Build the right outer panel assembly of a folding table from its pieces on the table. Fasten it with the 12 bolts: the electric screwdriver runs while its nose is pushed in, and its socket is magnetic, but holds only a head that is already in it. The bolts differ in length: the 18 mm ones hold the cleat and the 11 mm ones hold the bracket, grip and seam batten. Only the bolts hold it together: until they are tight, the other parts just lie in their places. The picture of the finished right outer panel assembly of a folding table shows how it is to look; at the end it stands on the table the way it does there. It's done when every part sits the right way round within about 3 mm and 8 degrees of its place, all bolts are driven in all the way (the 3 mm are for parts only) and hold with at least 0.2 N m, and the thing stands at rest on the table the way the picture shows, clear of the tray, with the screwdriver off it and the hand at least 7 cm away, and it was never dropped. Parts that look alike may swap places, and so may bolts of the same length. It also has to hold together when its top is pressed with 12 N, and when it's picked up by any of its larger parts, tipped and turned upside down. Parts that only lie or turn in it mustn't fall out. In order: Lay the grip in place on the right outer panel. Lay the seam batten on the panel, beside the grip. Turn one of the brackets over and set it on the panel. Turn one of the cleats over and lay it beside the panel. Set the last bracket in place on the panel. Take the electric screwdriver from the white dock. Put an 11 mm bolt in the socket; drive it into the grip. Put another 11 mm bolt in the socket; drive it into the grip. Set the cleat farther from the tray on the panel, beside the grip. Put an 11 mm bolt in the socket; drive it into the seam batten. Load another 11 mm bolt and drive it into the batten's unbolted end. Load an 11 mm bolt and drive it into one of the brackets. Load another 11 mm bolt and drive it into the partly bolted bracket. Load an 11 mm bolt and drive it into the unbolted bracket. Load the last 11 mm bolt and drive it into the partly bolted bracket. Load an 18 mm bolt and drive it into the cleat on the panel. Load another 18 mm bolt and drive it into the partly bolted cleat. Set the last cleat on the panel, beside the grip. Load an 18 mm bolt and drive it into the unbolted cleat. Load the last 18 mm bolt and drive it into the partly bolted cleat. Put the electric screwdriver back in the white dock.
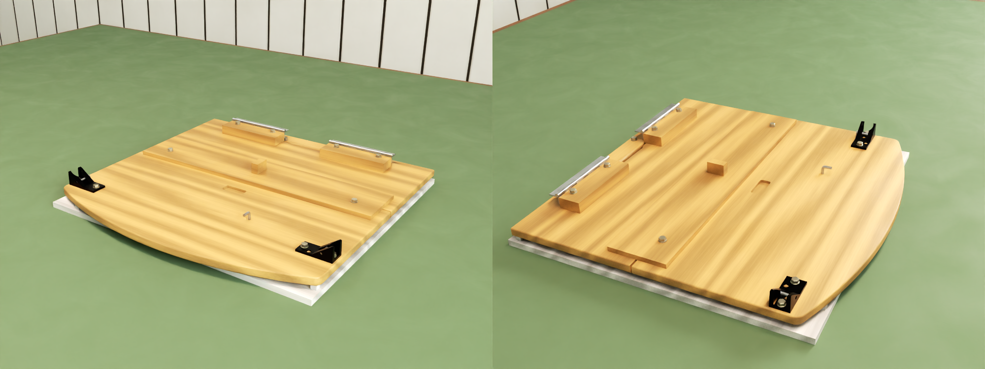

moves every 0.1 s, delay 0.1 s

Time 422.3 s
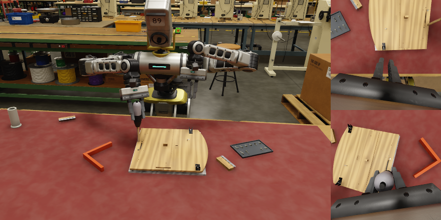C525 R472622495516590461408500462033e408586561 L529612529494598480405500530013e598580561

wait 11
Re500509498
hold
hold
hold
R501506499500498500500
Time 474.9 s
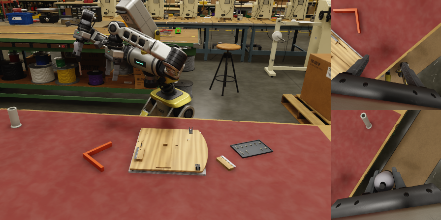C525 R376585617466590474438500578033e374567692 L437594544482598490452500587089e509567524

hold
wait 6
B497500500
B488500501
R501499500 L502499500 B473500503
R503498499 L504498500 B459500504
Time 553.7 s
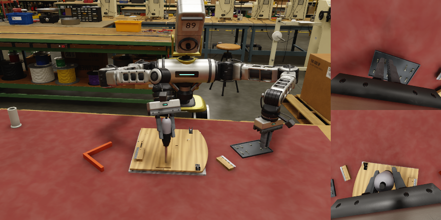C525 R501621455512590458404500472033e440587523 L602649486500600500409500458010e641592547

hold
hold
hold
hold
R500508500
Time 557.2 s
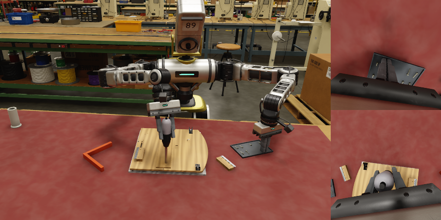C525 R501621455512590458404500472033e440587523 L602655487500600500409500459002e641594547

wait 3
L500501499500500500509
hold
hold
L500500499500500500490
R500505500501498500500
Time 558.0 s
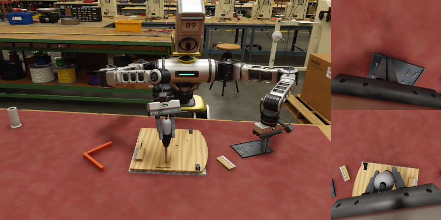C525 R501621455512590458404500472033e440587523 L602655486500600500409500459002e641594547

R500500500500495500500 L499498500
R500498500500495500500 L499495500
R500498500 L500492500
R500498500 L500489500
R500495500 L500487501
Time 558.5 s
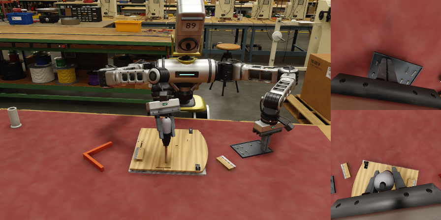C525 R501620455514590459406500467033e440587523 L602652486500600500409500459001e641593547

R500493500 L500489501
R500491501 L500492500
R500495501 L500495499
hold
R500499500
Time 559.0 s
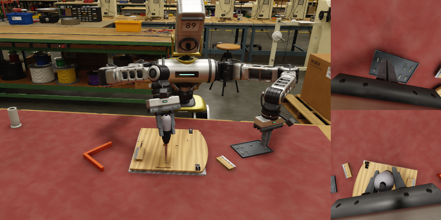C525 R501618455514590459406500467033e440586523 L602647486500600500409500459001e641591547

L500500500
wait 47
L500499500
R500497500 L500497500
R500490500 L498490500500499500500
R501482501500500499500 L495483500500497502500
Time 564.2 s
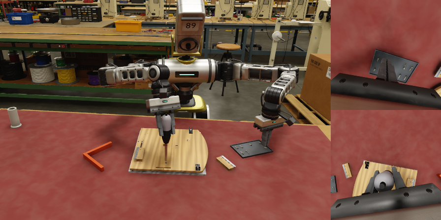C525 R501617455514590459406500467033e440586523 L602646486500600500409500459001e641591547

R506477507500503495500 L484481501501490508500
R513476515500506490500 L471484502501482515500
R522482526502510484500 L459490502503475521500
R530488534503514479500 L453494502506470525500e503505502
R533493540505516476500e486510505 L447496503510467528500
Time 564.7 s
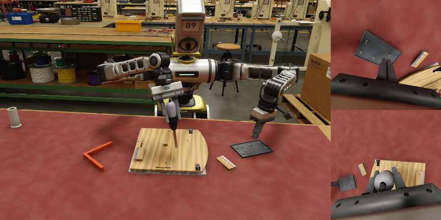C525 R508607464526587459404518478033e439583524 L588639487476597499428481433001e641591547

R532494543506516474500 L442496503513466531500e503511502
R528496537507513477500 L442496503517468531500
R522494529506510482500 L445494503519471530500
R515498519504506489500 L451496502519476527500
R508498509502503494500 L457496501517482522500
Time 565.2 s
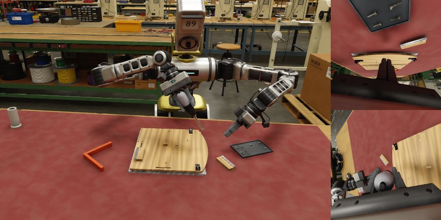C525 R523604483548577458416554504033e432587526 L558636488430571495490484402001e641597547

L467496500511489515500
R500499501 L477498500505494508500
L487498500502498503500
L495499500
hold
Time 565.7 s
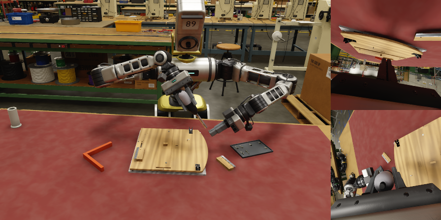C525 R524604484550576459418557506033e432587527 L545635487418557494506498400001e639601544

L500500500
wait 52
L499499501
L497496502
L496494502
L495493501
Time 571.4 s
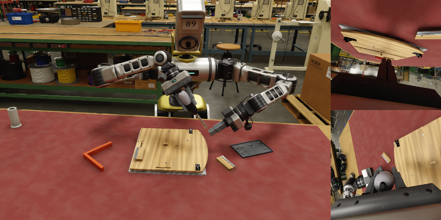C525 R524604484550576459418557506033e432587527 L544634488418558494506497400001e639601544

L496494500
L497496500
L498497500
hold
L498499500
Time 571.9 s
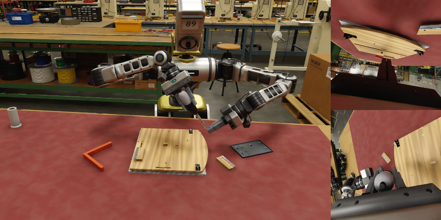C525 R524604484550576459418557506033e432587527 L542631488419558494506497400001e638600543

hold
L498499500
L498500500
hold
L500499501
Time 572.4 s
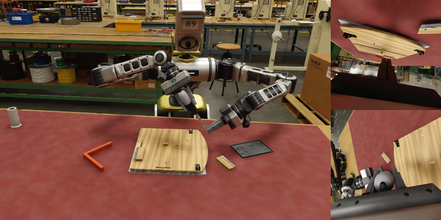C525 R524604484549577459418556506033e432587527 L542631488419558494506497400001e637600542

hold
hold
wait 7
L500499500500500499500
L500499500500500495500
L500498500500500491500
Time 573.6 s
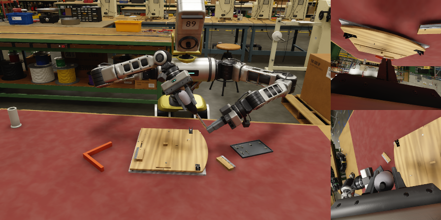C525 R524604484550576459418557506033e432587527 L542631488420559493506497400001e638600543

R501500500498498499500 L500497501502502489500
R502500499495494499500 L500497500503504490500
R502500499492490500500 L499498500505507494500
R503500500490486500500 L499498500507510498500
R503499500490485499500 L499499501508511501500
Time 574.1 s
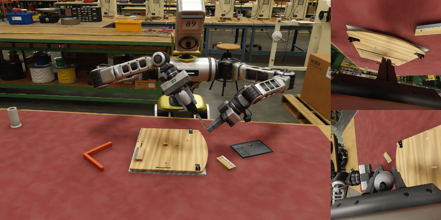C525 R524603484554573458418557492033e431589527 L543631488430571503498503400002e633594538

R502499500490485499500 L499499501508511501500
R502499500489485499500 L499499501507512501500
R502499500489484499500 L499500500507512501500
R503499500489484500500 L499500500508511500500
R503498501490485500500 L500499501508511500500
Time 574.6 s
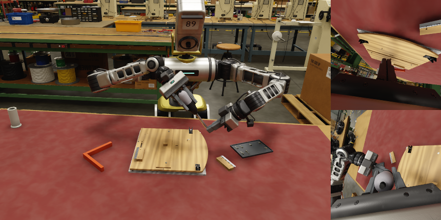C525 R525603484567564463426553459033e427594529 L543631488432568528478517404001e624596531

R502499501490486499500 L499500501507510501500
R502500500492488499500 L499500501506509501500
R501500500495493499500 L499500501
L500499501501502500500
hold
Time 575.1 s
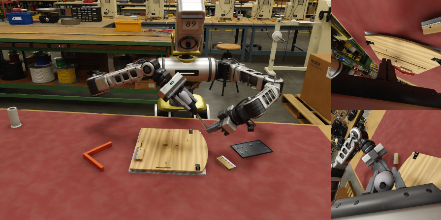C525 R526603485574559468437546438033e425598530 L543631488437565543465526410001e615598525

hold
hold
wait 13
L499500500500500501514
L499500500500500501512
hold
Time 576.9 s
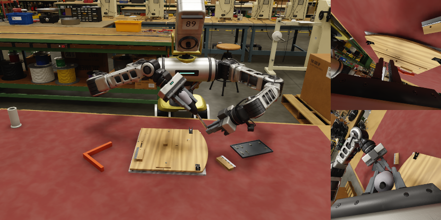C525 R526603484574559468437546438033e425598530 L543631488437565543464526410015e615598525

hold
hold
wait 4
L504500498
L509499496
R500499500 L514497493
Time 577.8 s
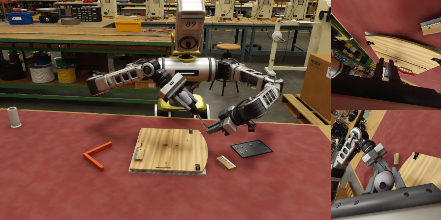C525 R526603484574559468436546438033e425598530 L544631487437564543464526410013e615598525

L517495491
R500499498500500501500 L512495493
R501500495501502503500 L506496497501500499496
R503503483502506510500 L507494497501498497500
R505505468504510518500 L513493496502495495500
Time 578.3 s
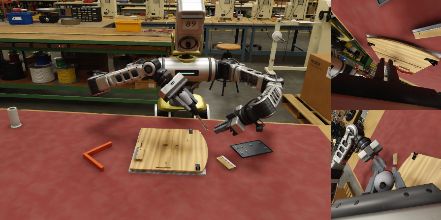C525 R526603483571562467433544440033e426597530 L550628484437565544465527410009e615597525

R507507455505515525500 L519496499506488488500e510486506
R508509450505518529500e566461476 L522501503510480479500
R506510453504517527500 L524506507513473474500
R504511460502515522500 L525510510513468472500
R501517474501510515500 L527514512512463470500
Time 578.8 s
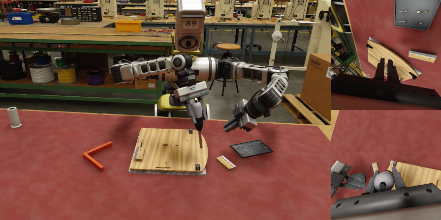C525 R530608459525588460407510465033e455581518 L561629486447577535509546412009e622588529

R501517487500505508500 L528512513510460470500
R499513495500502503500 L527511513508460473500
R499507498 L526511511506459475500
L527512512504457476500
L529512513502455478500
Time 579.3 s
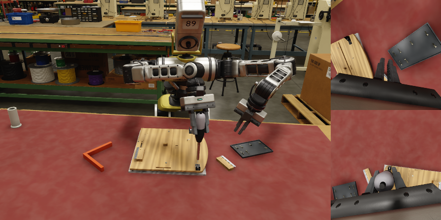C525 R531615453512590459404500472033e467581517 L575635492472594518583534456009e632580540

L529511512499455480500
L526510511497457482500
L522512510496462486500
L517516508496470489500e505496509
L510520506498482493500
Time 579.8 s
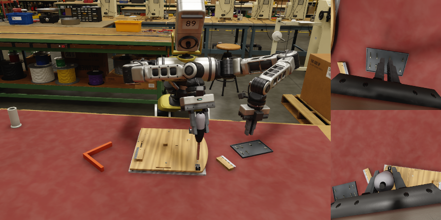C525 R530615453512590459404500472033e467581517 L589642499495600502596504529009e639575550

L504520503499492497500
L502515501
L501507500500499500500
hold
hold
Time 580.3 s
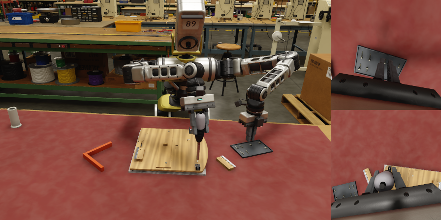C525 R530615453512590459404500472033e467581517 L591649500500600500592500540009e640577550

L500500500
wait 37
R500500500
R500502500
R501505500
R501505500
R500504500
R500503500
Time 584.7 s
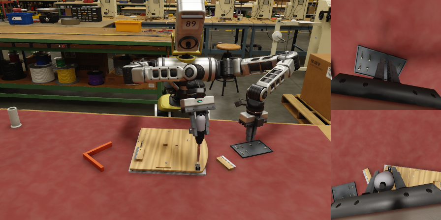C525 R531617453512590459404500472033e467582517 L591649500500600500592500540009e640577550

R500502500
R500501500
R500501500
R500501500
R500502500
R500503500
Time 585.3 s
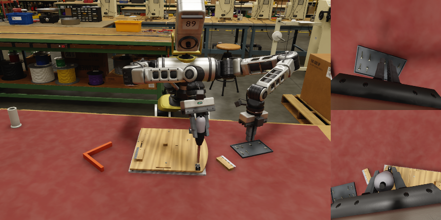C525 R531618453512590459404500472033e466582517 L591649500500600500592500540009e640577550

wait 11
R500501500
R500499500
R499498500
hold
hold
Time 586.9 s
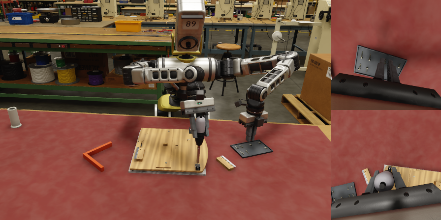C525 R531618453512590459404500472033e466582517 L591649500500600500592500540009e640577550

R500500500
R500501500
R500502501
hold
R500501500
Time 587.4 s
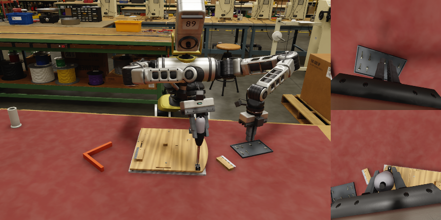C525 R531619453512590459404500472033e466583517 L591649500500600500592500540009e640577550

hold
hold
R500500501
hold
hold
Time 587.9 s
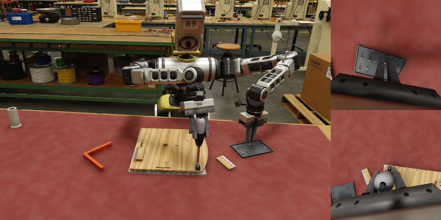C525 R531619453512590459404500472033e466583517 L591649500500600500592500540009e640577550

R500499500
hold
hold
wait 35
R500500500
R500503500
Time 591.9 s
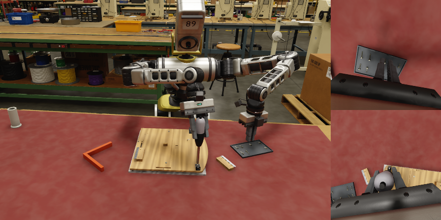C525 R531619453512590459404500472033e466583517 L591649500500600500592500540009e640577550

R500506500
R500506500
R500507500
R500506500
R500507500
